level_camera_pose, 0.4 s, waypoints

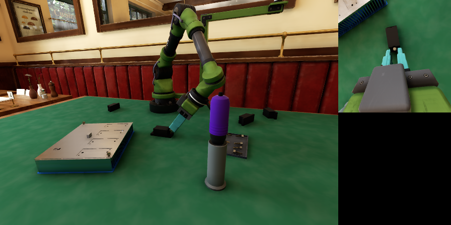R 14 238 566, -56 80 21, 36 1 93, 19. Camera 283, -1 31 95, 100 4 0
R503560391444580521536501593019

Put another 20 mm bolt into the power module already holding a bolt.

R513555387469595501539512591024
